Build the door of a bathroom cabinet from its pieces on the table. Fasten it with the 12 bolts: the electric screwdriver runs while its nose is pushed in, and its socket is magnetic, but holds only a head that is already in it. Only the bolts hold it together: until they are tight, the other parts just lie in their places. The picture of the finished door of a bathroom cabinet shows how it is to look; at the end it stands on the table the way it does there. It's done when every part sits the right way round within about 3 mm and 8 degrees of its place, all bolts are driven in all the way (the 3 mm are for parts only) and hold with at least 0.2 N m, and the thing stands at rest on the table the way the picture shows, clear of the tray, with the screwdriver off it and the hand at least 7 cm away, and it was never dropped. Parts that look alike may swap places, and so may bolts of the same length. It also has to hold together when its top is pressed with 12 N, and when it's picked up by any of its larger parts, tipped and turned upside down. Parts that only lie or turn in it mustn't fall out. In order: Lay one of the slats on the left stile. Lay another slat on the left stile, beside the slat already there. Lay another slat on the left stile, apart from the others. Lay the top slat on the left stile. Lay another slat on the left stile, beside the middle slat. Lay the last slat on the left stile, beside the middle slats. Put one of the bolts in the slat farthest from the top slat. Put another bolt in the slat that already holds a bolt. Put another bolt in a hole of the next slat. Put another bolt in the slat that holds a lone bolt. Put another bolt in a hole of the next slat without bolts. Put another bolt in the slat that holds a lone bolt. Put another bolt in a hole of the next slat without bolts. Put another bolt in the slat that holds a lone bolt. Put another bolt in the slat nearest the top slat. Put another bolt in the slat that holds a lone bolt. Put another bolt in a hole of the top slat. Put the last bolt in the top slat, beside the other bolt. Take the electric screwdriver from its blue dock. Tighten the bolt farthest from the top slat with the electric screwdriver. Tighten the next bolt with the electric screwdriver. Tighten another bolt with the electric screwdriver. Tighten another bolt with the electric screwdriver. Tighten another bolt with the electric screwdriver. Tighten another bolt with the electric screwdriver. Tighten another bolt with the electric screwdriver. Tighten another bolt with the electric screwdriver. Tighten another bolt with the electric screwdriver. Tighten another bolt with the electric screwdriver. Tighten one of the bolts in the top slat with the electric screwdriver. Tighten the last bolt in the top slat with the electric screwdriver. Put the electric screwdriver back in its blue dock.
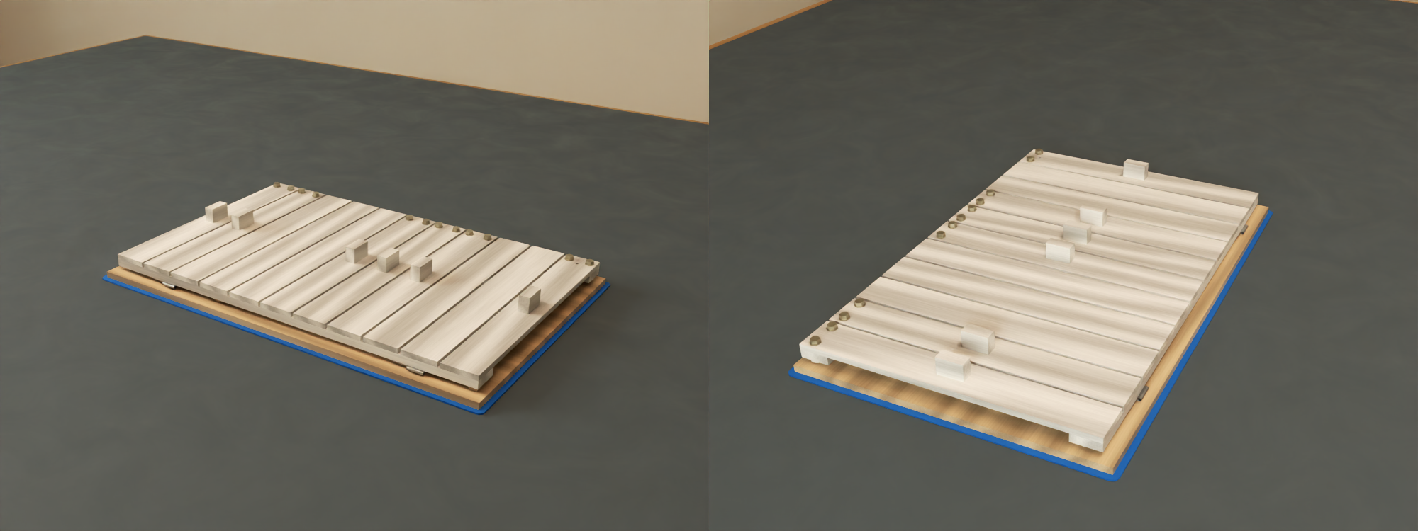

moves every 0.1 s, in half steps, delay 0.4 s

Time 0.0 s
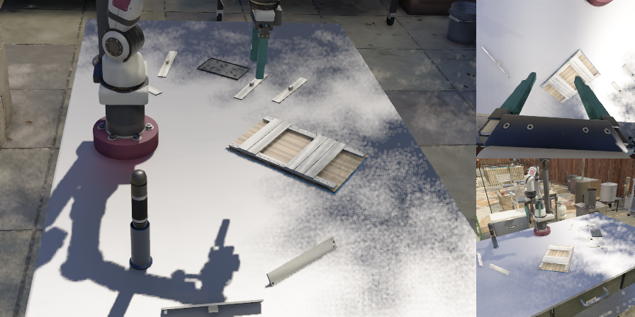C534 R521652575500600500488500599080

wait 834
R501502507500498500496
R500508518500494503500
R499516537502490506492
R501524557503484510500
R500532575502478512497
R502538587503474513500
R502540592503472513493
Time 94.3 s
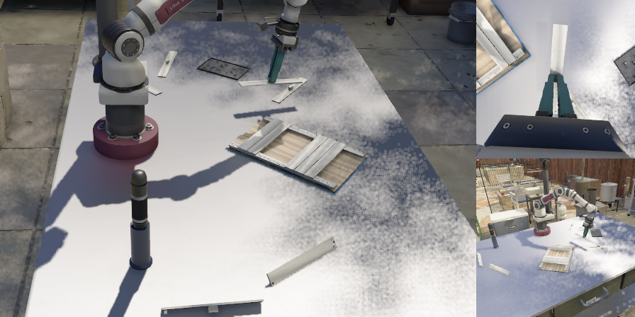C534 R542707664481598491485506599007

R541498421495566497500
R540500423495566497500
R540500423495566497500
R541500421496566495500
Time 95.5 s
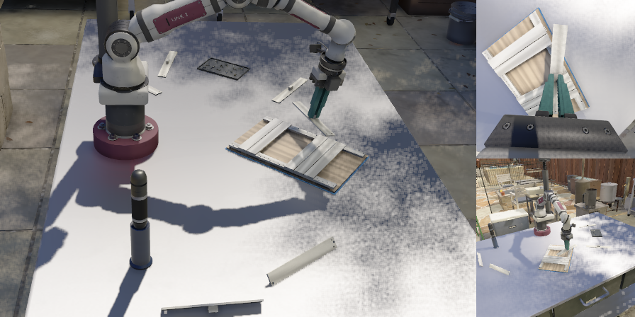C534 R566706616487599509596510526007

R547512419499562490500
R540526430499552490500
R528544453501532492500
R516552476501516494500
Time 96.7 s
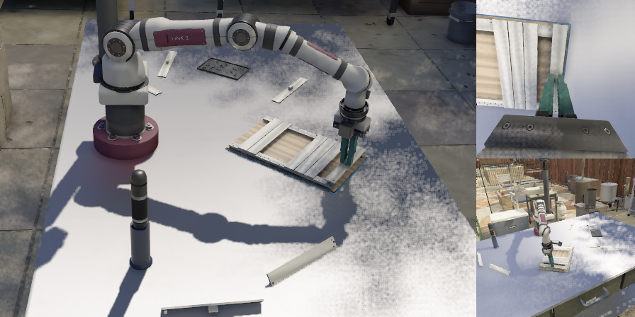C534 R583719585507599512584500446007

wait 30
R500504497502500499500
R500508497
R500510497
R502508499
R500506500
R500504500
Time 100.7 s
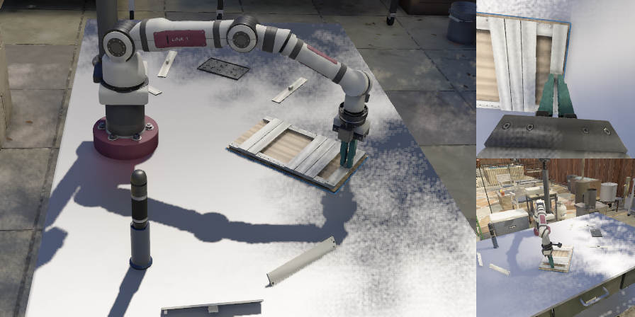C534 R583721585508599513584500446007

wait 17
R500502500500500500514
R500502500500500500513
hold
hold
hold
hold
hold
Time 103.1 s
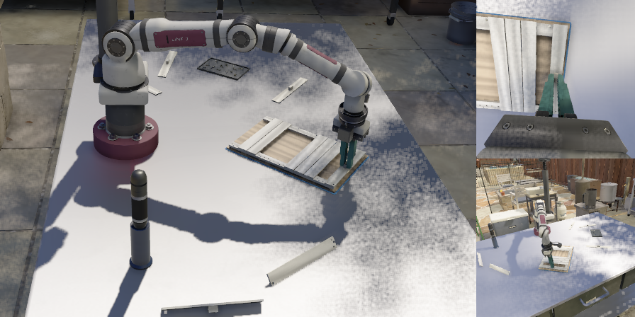C534 R583721585508599513584500446020

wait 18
R500494500
R500482500
R498464501
R498446504500496500500
R494442518498486501500
R487456544497466503500
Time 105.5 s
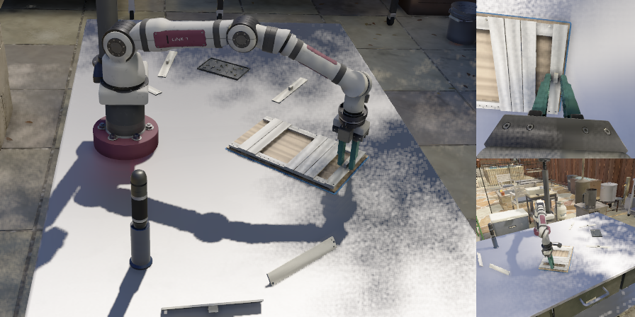C534 R584719585508599513584500446020

R481474565497448503500
R479490575497438503500
R479498578497436503500
R479500578498436501500
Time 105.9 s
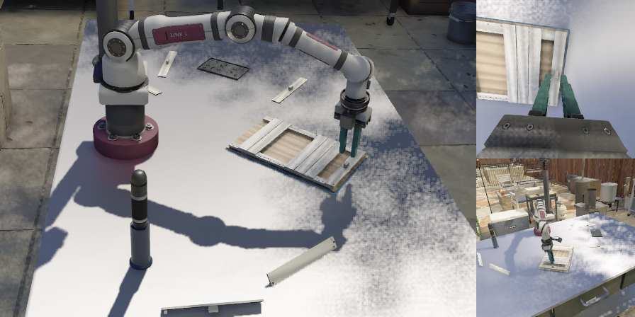C534 R583709588507599513588500452020

R477498579500436500500
R478498580500436500500
R479500578500436500500
R479500578499436498500
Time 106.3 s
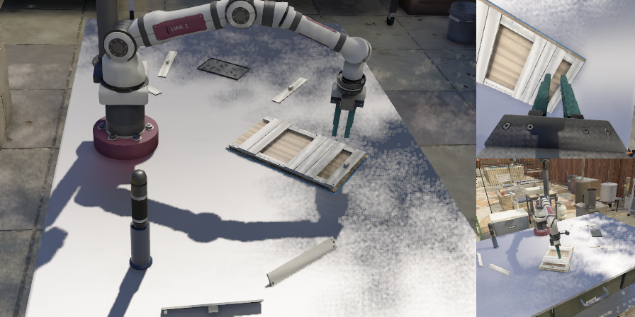C534 R578707603500599511600500495020

R480498576500438497500
R480500576500438497500
R482498575500436497500
R482498575502436496500
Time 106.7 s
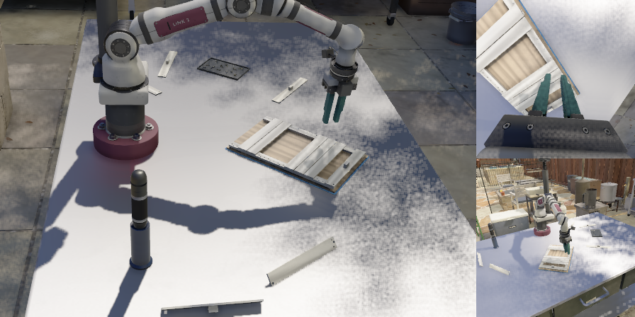C534 R574707620496599510591500542020

R482498575502438496500
R482498575502438496500
R482498575502438496500
R482498575502436496500
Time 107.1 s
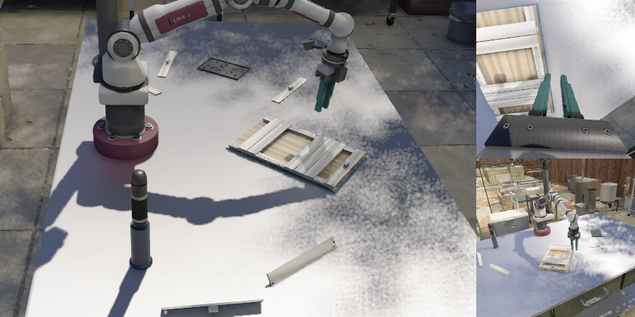C534 R570706636494600507561498579020

R483500574502436493500
R482500575502438493500
R482500575502438493500
R483500577504438492500
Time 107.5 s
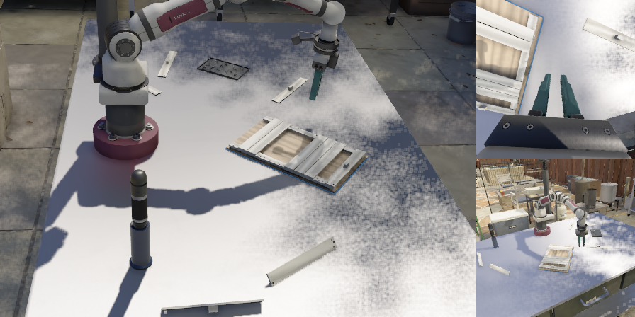C534 R567706652495600505519496598020

R482500578504438492500
R483498579502438490500
R484500578502438490500
R484508578504438489500
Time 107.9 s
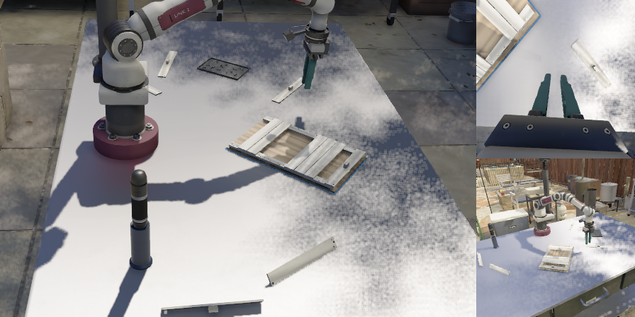C534 R562706671498600504466495594020

R487522568502446490500
R490542550501460492500
R493550529503476495500
R497544513503490497500
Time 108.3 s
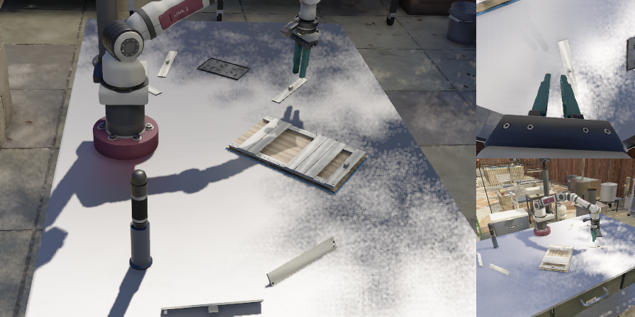C534 R559706688502600506427498569020

R500530503
hold
R502504499
hold
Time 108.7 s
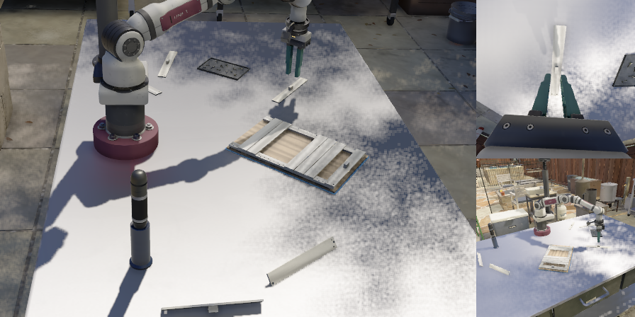C534 R557715695505600508415500552020

hold
hold
hold
hold
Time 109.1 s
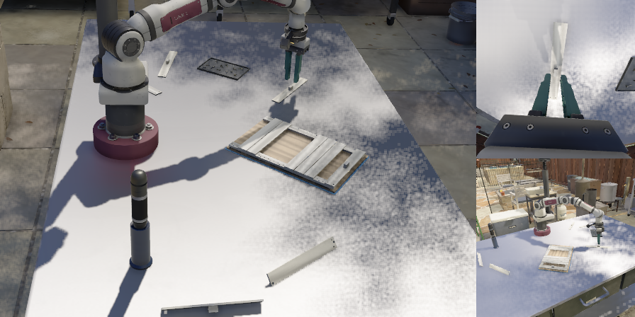C534 R557717695505600508415500552020

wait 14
R501506502
R501516502
R498522501
R500524500
R500522500
R500520500
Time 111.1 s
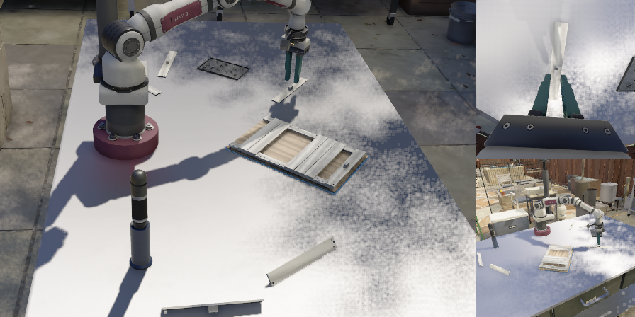C534 R557719695505600508415500552020

R500512500
hold
hold
hold
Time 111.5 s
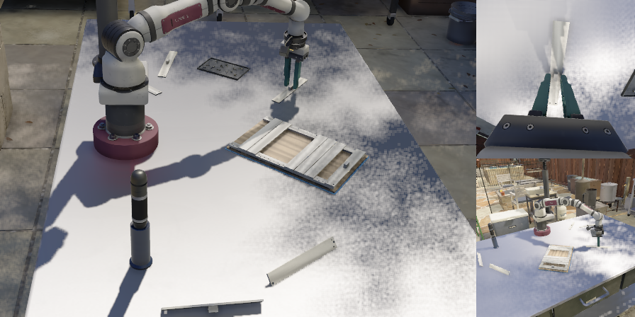C534 R557724695505600508415500552020

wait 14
R500500500500500500480
hold
hold
hold
hold
hold
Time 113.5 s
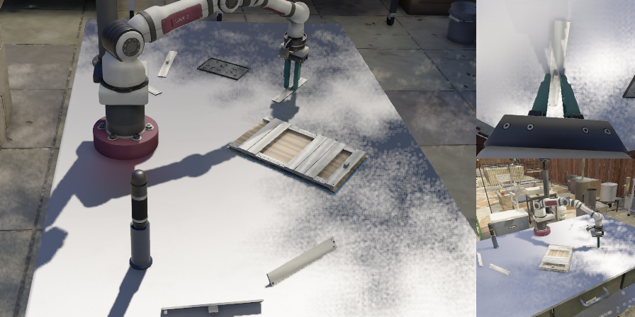C534 R557724695505600508415500552018

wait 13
R500496500
R500482500
R500464497
R500442497498502501500
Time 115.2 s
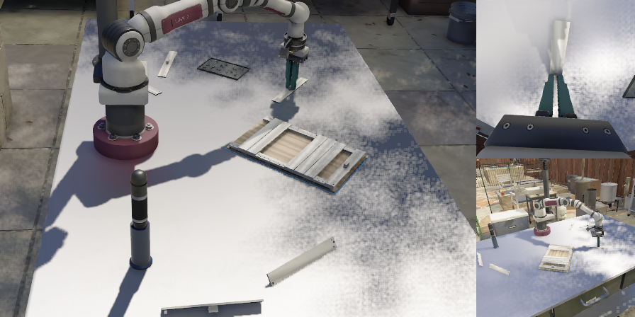C534 R557724695505600508415500552007

R501432486497512503500
R506438464497530505500
R511454441496548508500
R511476429495558509500
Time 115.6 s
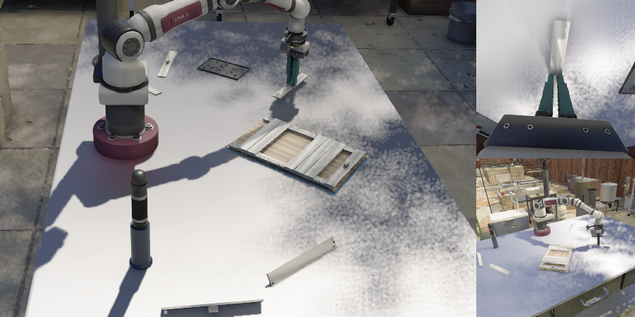C534 R557717695505600508415500553007

R513492422493564511500
R514498420492566509500
R514500420492566506500
R514502420492566506500
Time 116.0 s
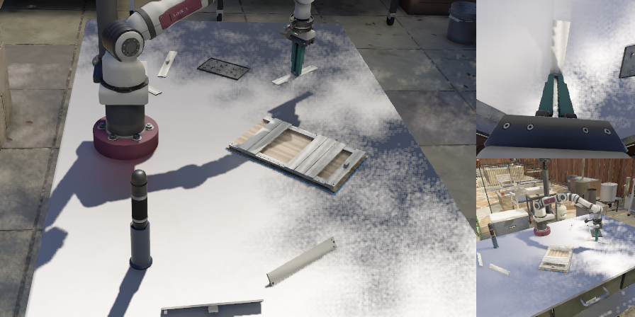C534 R560707682502600504440498580007

R516500422492564506500
R514500423493564504500
R514498423493566504500
R515498425493566504500
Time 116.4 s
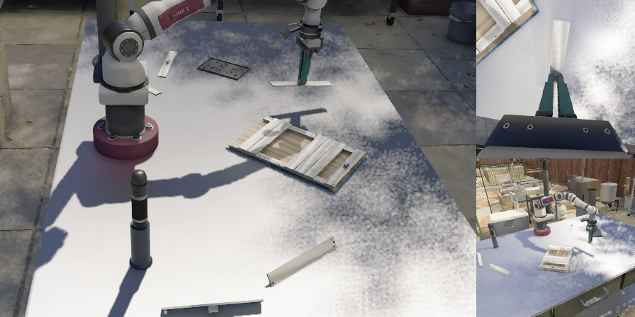C534 R563707665498600499484501599007

R515500425493564501500
R515500425493564501500
R513498424493564501500
R514498426492564499500
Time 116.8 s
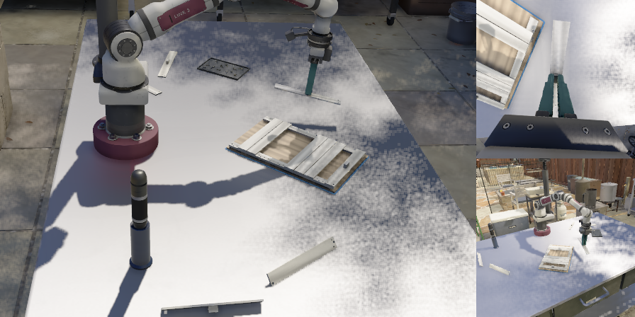C534 R565706650494600496527505596007

R515498425493564498500
R515500425493564498500
R515500425493564498500
R515498425492564496500
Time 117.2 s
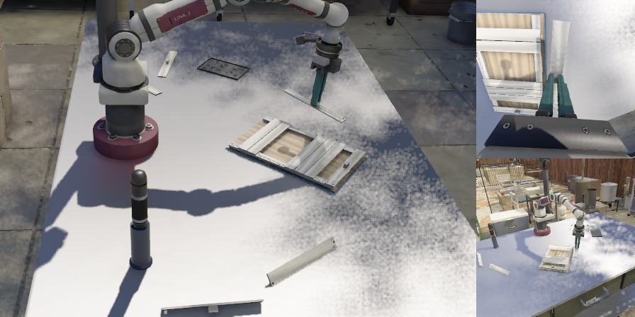C534 R568706634492600494568509572007

R515498425493564495500
R517500426493564495500
R517502426492564494500
R518500425494564492500
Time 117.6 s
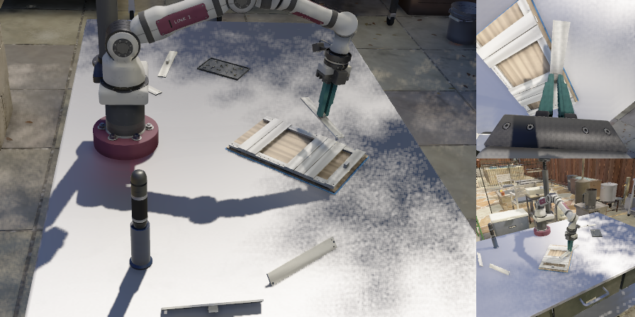C534 R571706618491599494594511532007

R518502425494564492500
R516514429494562492500
R513528440494552492500
R509544461495534494500
